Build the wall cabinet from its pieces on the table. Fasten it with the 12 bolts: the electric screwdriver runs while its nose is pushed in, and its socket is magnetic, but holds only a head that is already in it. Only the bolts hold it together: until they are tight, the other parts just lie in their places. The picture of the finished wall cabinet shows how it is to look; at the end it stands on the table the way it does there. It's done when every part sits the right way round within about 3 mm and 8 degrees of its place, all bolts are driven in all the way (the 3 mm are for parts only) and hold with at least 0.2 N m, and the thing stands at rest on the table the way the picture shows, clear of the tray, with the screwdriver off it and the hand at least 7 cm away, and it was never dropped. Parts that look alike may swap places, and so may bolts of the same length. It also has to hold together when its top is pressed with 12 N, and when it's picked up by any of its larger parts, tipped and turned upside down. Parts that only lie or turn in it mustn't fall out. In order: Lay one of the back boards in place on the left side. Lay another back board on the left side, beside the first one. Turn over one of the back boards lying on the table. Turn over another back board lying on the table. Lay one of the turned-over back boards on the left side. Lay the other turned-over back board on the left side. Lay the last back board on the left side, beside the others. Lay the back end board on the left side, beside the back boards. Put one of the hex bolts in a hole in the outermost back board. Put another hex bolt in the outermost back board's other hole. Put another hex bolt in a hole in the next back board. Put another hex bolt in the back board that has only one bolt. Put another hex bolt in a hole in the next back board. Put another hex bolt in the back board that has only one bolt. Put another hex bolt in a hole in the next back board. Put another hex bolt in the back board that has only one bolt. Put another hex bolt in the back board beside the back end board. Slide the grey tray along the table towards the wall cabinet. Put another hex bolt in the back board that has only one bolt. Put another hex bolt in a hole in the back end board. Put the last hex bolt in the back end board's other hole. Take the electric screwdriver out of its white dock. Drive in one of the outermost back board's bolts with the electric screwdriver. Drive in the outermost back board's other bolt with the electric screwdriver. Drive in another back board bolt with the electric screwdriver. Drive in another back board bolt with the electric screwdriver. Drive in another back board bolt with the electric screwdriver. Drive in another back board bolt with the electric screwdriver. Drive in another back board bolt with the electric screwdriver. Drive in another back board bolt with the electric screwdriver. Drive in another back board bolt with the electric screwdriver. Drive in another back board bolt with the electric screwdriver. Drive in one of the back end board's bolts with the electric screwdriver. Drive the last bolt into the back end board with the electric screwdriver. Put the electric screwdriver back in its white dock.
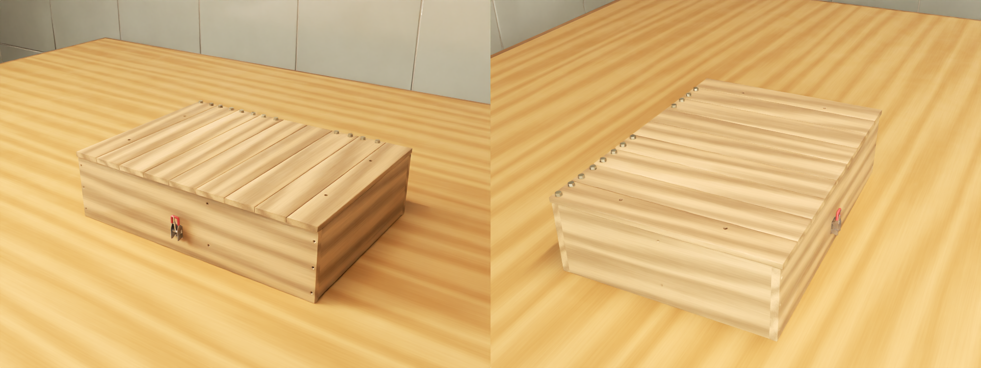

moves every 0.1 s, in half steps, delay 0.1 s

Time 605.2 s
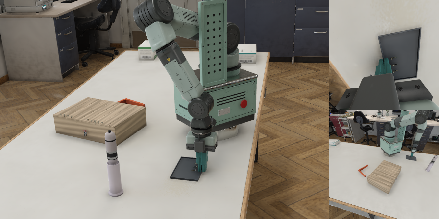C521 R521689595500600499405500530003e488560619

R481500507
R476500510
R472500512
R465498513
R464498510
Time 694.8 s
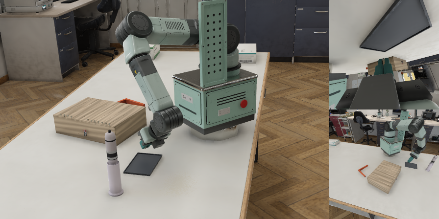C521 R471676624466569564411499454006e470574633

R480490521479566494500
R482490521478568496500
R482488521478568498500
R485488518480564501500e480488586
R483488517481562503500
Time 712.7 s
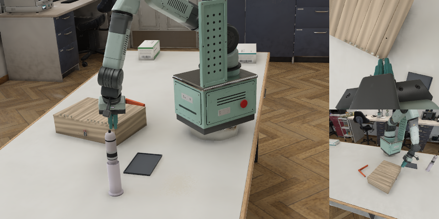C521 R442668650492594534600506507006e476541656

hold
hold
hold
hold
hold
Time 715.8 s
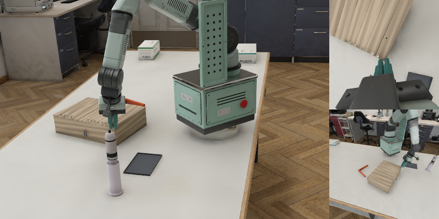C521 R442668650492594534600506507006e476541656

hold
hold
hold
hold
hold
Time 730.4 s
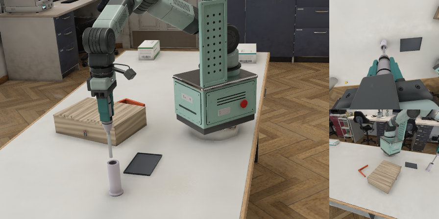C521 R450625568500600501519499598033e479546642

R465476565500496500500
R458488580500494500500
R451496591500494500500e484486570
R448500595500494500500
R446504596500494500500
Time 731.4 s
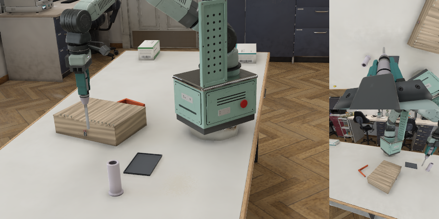C521 R426618611499600501509499600033e475538673

R446506594500494500500
R450506597500494500500
R452504597500494500500
R451500599502494500500e494516552
R451500599502494500500
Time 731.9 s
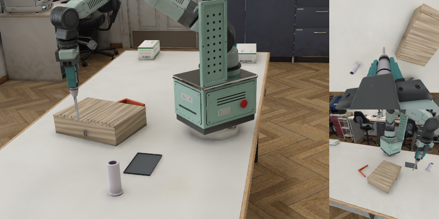C521 R413620637500600501503499600033e473541687

R456500592500494500500
R455500590500494500500
R449500587500494500500
R446502592502494500500
R448500597502492502500
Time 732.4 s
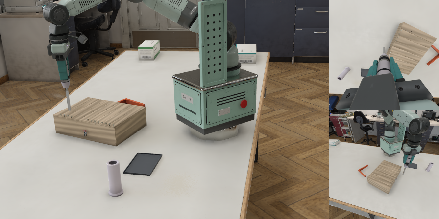C521 R400620661501600501497499600033e471546698

R452502593500494502500e487538530
R461506577500494500500
R468510562
R477510539
R486508522500498500500
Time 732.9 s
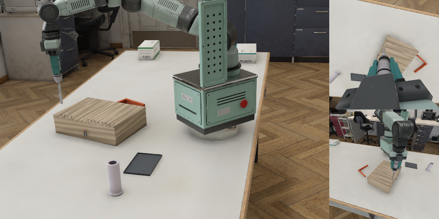C521 R389621682500600501492499600033e467556703

R494506509
R498502502
hold
hold
hold
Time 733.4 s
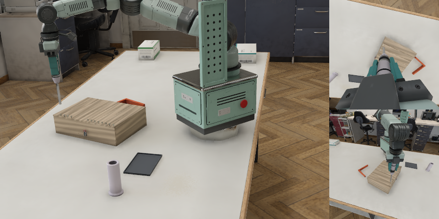C521 R387623686500600501491499600033e466559703

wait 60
R500500500
R500508498
R500518498
R502528498
R503534496
R501532496
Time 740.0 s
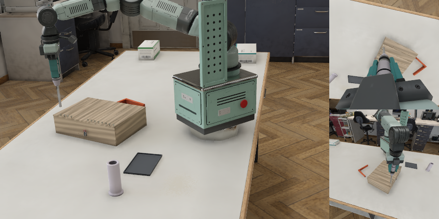C521 R387627686500600501491499600033e466560704

R498524498
R498514498
hold
hold
hold
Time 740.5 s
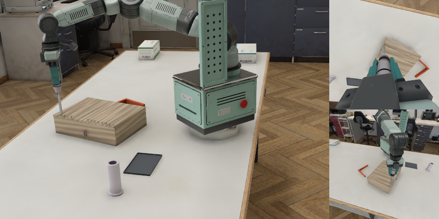C521 R387633685500600501491499600033e465562704

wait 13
R498498502
R497498504498500502500
hold
hold
hold
hold
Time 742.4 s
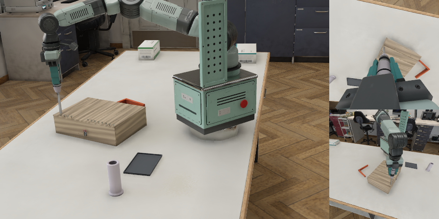C521 R386633686500600500491500600033e465562705

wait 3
R500500500
R498504500
R498510502
R498516502
R500520500
R500524498
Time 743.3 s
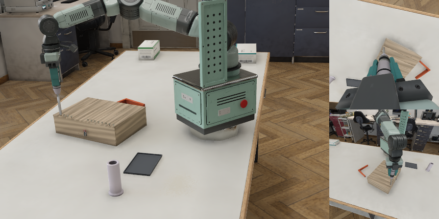C521 R386635686500600500491500600033e465563705

R500520500500500500500
R500516500
R500514500
R500512500
hold
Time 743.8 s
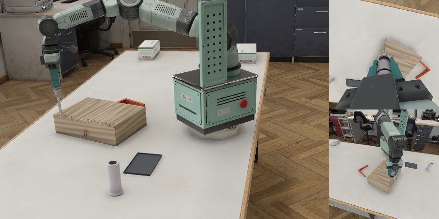C521 R386635686500600501491500600033e464563704

R500510500
hold
hold
hold
hold
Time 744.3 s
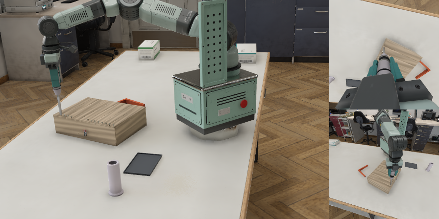C521 R386636686500600501491499600033e464563704

hold
Re502478474
hold
hold
R500512500
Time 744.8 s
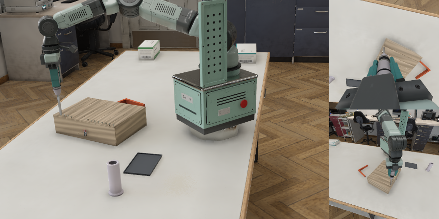C521 R386636686500600500491500600033e464560701

hold
hold
R500512500
hold
hold
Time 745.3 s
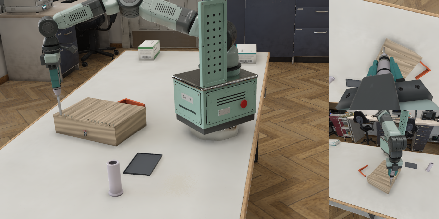C521 R386636686500600500491500600033e464561701

hold
hold
hold
hold
Re500492488
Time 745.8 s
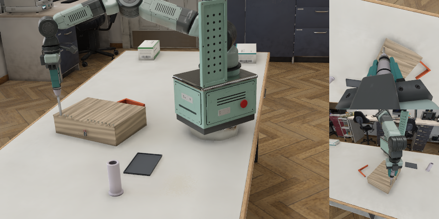C521 R386636686500600500491500600033e464561701

hold
hold
hold
hold
hold
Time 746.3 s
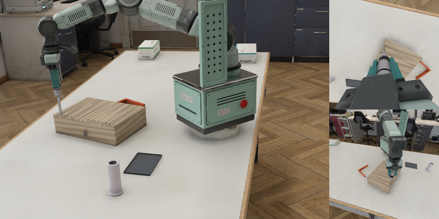C521 R386636686500600500491500600033e464560699

hold
hold
hold
hold
hold
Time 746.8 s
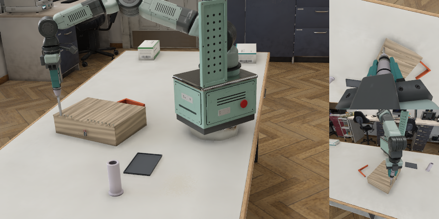C521 R386636686500600500491500600033e464560699

hold
hold
hold
hold
hold
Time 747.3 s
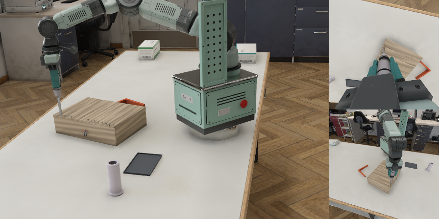C521 R386636686500600500491500600033e464560699

hold
hold
hold
hold
hold
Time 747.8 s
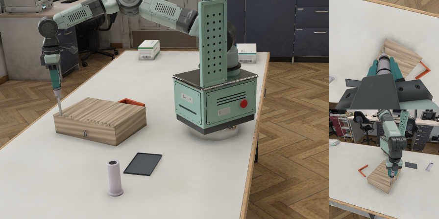C521 R386636686500600500490500599033e464560699

hold
hold
hold
hold
hold
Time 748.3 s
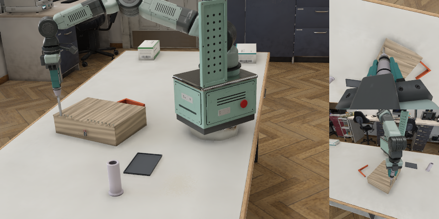C521 R386636686500600500491500600033e464560699

hold
hold
hold
hold
hold
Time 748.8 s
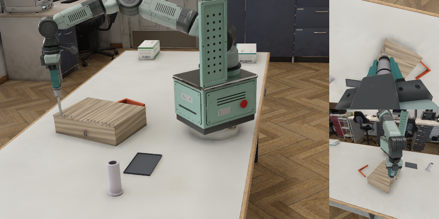C521 R386636686500600500491500600033e464560699

hold
hold
hold
hold
hold
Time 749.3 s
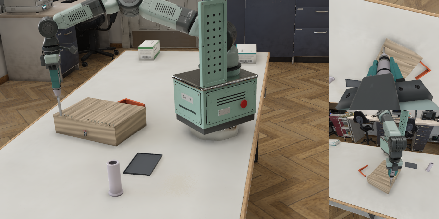C521 R386636686500600500491500600033e464560699

hold
hold
hold
hold
hold
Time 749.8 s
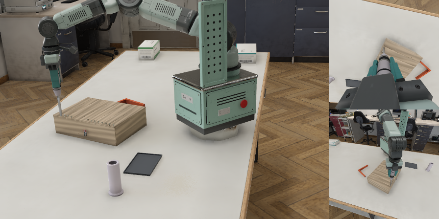C521 R386636686500600500491500600033e464560699

hold
hold
hold
hold
hold
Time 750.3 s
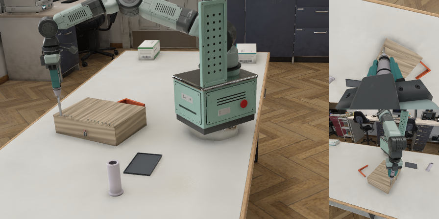C521 R386636686500600500491500600033e464560699

hold
hold
hold
hold
hold
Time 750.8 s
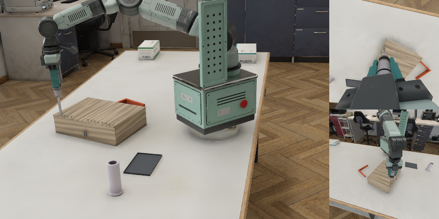C521 R386636686500600500491500600033e464560699

hold
hold
hold
hold
hold
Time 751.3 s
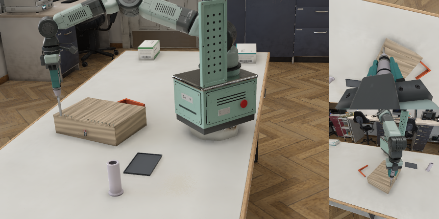C521 R386636686500600500491500600033e464560699

R502508498
R502510498
R502510498
R502510498
R502512498
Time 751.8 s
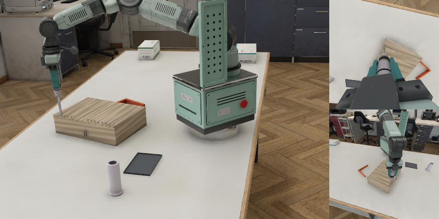C521 R386637686500600501491499600033e465559699

hold
hold
hold
hold
hold
